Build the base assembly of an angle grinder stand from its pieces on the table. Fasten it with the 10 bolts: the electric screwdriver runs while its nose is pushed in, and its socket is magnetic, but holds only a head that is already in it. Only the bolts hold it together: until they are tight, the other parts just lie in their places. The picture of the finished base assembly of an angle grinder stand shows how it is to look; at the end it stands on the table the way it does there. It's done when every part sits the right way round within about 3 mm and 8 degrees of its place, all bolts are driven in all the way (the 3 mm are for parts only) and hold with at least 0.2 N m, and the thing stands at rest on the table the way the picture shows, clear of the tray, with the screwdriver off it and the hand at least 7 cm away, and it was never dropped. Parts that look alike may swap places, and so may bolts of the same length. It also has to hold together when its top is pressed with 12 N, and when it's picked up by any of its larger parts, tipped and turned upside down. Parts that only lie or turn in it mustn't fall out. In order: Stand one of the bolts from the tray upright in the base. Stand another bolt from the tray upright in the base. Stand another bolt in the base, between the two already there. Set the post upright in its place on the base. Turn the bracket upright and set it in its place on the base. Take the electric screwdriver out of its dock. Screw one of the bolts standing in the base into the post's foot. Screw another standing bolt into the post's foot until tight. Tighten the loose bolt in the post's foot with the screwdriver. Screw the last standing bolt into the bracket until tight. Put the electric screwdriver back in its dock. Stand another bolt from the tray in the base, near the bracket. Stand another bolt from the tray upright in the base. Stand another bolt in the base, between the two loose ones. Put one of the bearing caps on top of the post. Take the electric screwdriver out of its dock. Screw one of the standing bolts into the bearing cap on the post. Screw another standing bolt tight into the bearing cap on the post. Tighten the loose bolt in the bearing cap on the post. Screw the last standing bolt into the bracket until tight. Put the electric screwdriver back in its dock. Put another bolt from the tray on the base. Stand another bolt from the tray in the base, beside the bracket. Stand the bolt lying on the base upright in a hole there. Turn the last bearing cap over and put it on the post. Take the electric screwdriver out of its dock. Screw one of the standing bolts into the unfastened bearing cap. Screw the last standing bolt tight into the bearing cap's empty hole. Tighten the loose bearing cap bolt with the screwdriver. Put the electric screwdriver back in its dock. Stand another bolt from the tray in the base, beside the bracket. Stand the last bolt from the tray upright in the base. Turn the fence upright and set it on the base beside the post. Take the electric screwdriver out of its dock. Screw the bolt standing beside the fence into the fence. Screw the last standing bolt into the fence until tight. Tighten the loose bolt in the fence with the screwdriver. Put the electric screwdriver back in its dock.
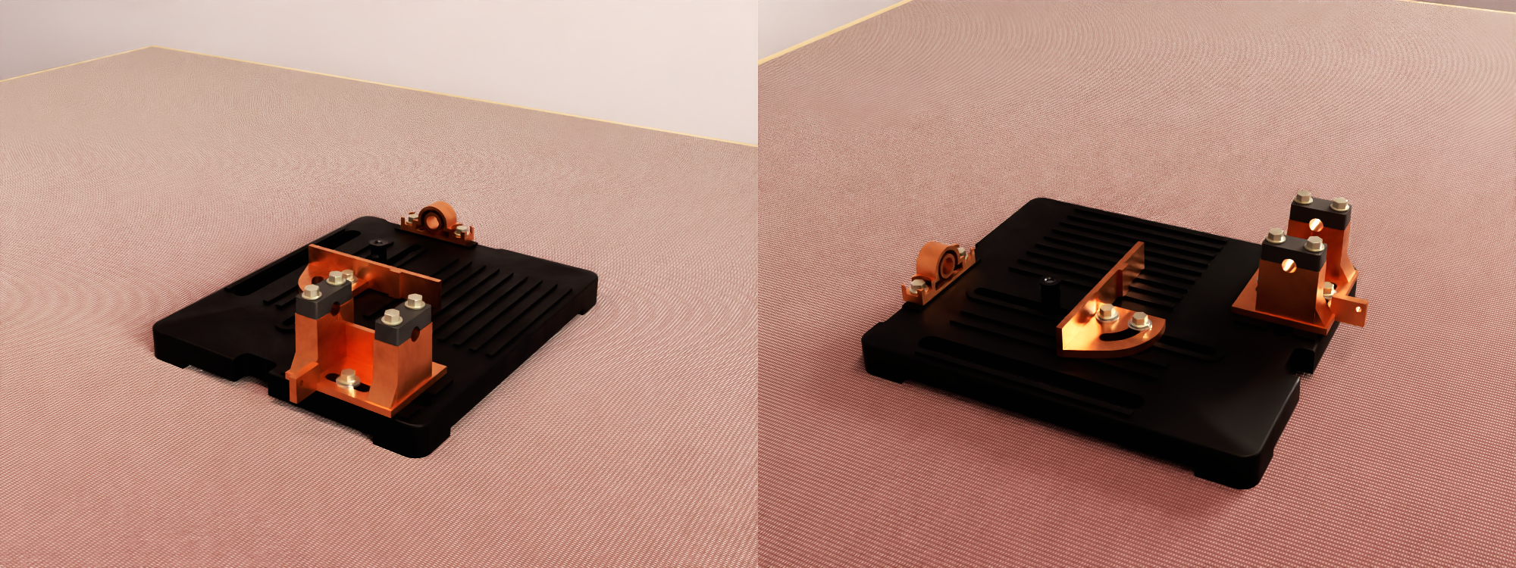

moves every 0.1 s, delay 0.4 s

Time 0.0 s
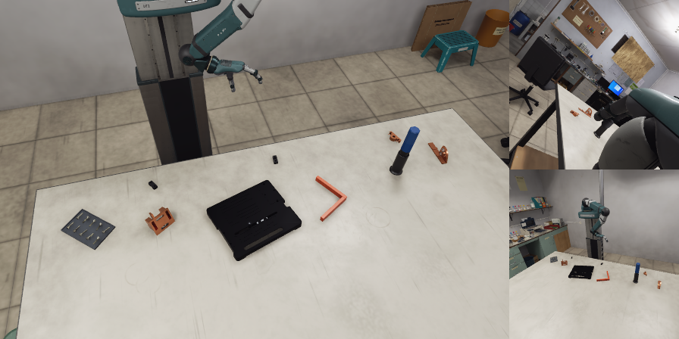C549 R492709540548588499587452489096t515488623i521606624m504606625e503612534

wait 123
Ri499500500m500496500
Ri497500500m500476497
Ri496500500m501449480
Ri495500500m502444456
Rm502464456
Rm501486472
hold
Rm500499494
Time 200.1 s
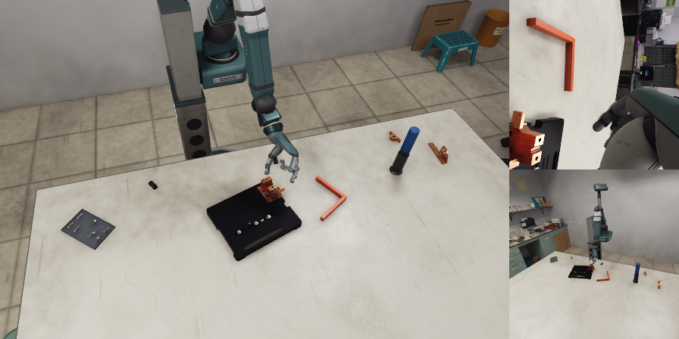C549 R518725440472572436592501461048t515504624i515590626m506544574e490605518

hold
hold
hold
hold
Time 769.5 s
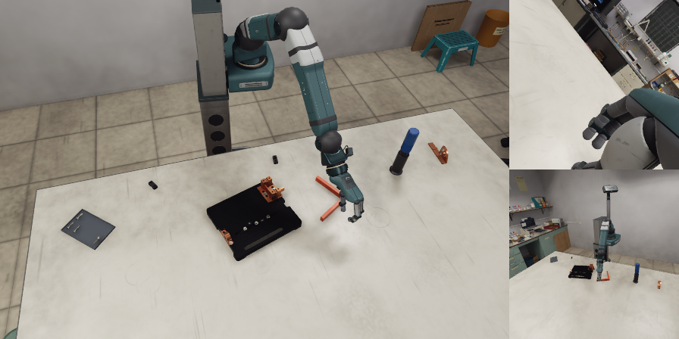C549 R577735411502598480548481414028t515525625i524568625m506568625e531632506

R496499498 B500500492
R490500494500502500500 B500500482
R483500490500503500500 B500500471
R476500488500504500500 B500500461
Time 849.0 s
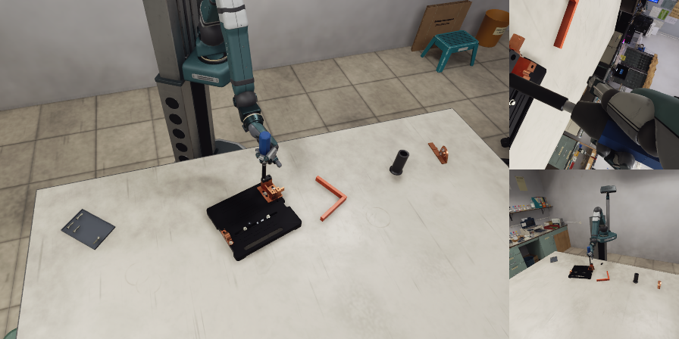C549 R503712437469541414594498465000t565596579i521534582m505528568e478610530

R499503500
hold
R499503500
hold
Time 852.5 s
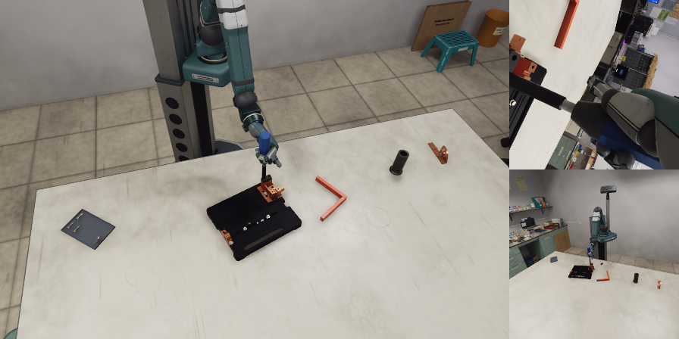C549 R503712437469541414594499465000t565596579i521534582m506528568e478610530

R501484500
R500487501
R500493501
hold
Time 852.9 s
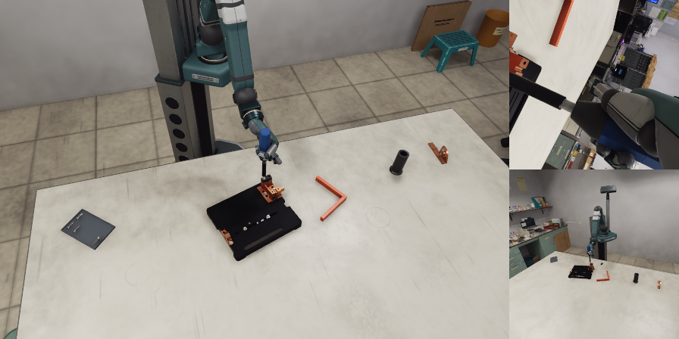C549 R503707437469541414594498465000t565596579i521534582m506528568e477607534

hold
R500499501
hold
hold
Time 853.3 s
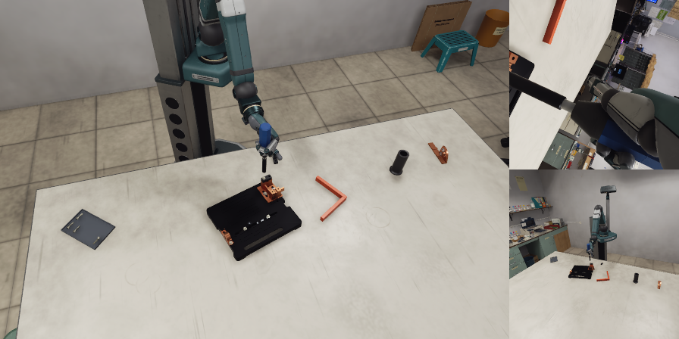C549 R503703437469541414594498465000t565596579i521534582m506528568e476605536

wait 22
R501500498
R501501492
R502502483
R504504471501501500500
R505506462501501500500
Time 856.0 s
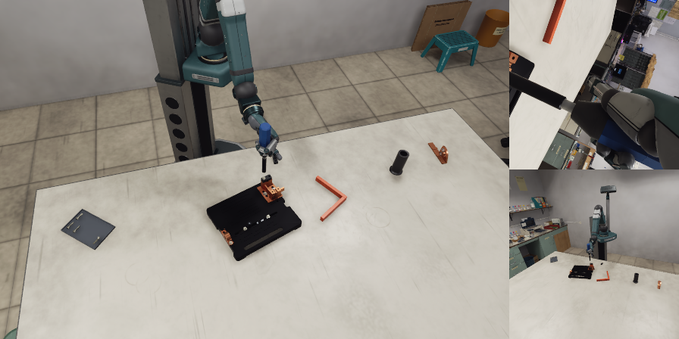C549 R503703437469540414594498465000t565596579i521534582m506528568e476605536

R505507456501502500500
R505508456
R504510461500501499500
R504514469500501499500
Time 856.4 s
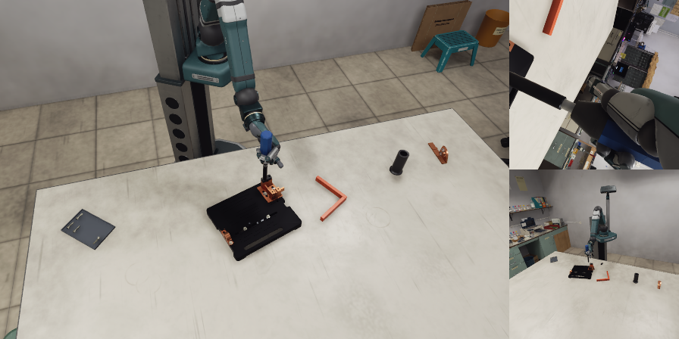C549 R504705426467541415593499464000t565596579i521534582m506528568e477610530

R504519481
R504523492
R503525498
R503522501
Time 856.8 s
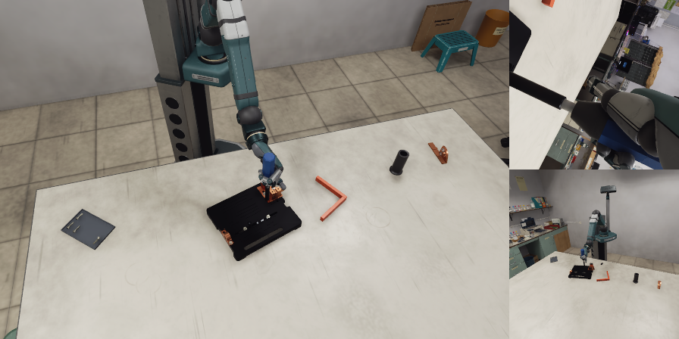C549 R505710409465541416592499461000t565596579i521534582m506528568e479619519

R502516502
R502509502
hold
hold
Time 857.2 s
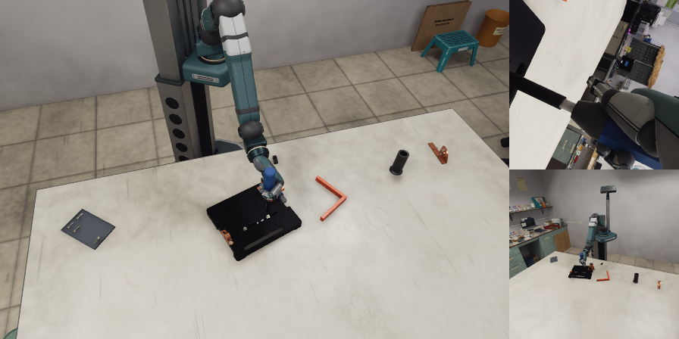C549 R506720406465541416592499461000t565596579i521534582m506528568e481627514

hold
hold
R500499501
hold
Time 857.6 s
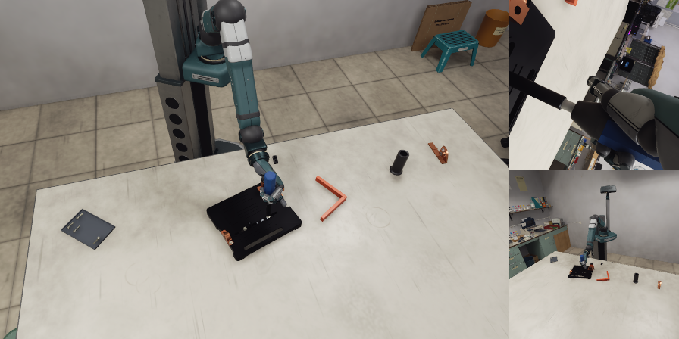C549 R506723407465541416592499461000t565596579i521534582m506528568e481628513

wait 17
R501501500
R501502500
R501503500
R500503501
R500503501
R501502501
R501502500
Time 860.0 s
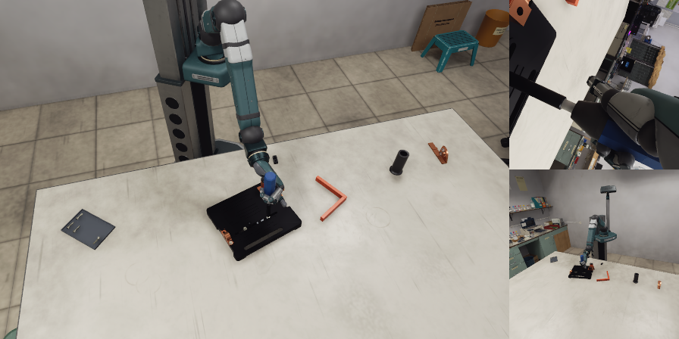C549 R506724407465541416592499461000t565596579i521534582m506528568e481629512

R500503500
R499505499
R499505499
hold
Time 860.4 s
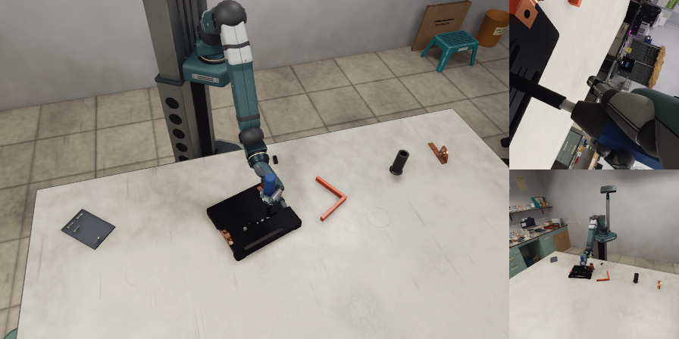C549 R506725407465541416592499461000t565596579i521534582m505528568e481630512

hold
R499499501
R499499501
hold
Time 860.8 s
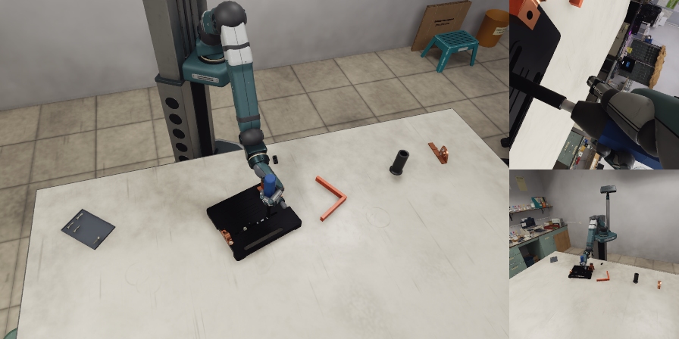C549 R506726406465541416592499461000t565596579i521534582m505528568e481630511

R500499500
hold
hold
hold
hold
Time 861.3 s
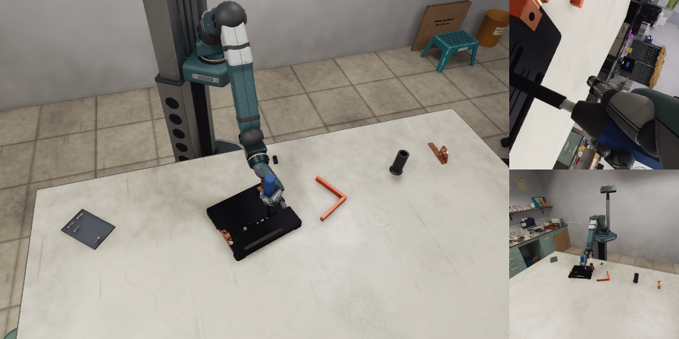C549 R506726407465541416592499461000t565596579i521534582m505528568e481630511

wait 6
R500498500
R500494500
R500489501
R500484501
R501481501
R501480500
R500483501
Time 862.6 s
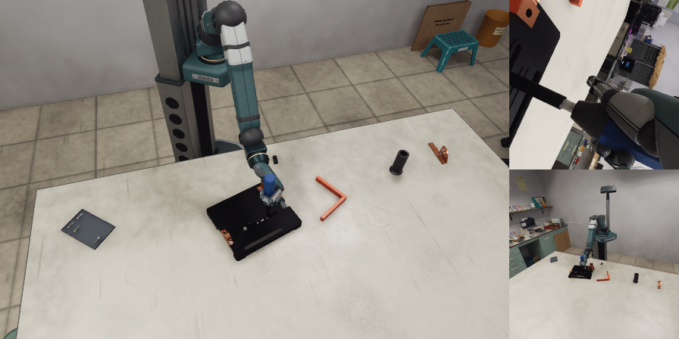C549 R506724406465541416592499461000t565596579i521534582m505528568e481629512

R500490501
hold
hold
hold
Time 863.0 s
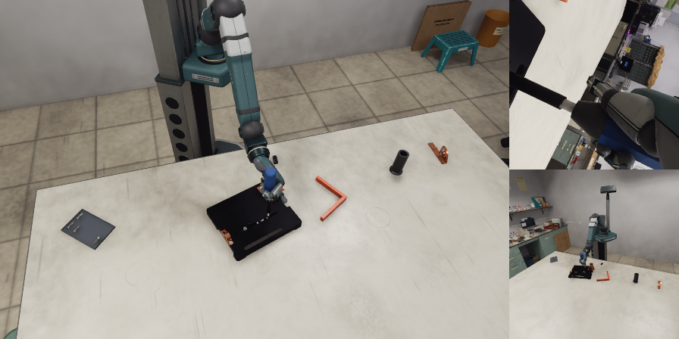C549 R506716407465541416592499461000t565596579i521534582m505528568e480624515

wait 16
R500497500
R500493500
R501485501
R501477502
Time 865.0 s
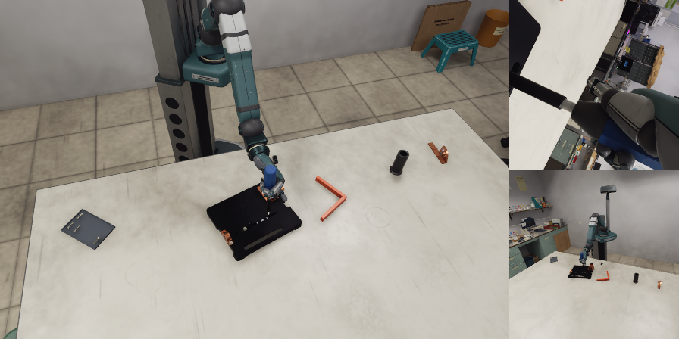C549 R506716407465541416592499461000t565596579i521534582m505528568e480624516

R501473505
R501476512501499500500
R502483523
R503489535500498500500
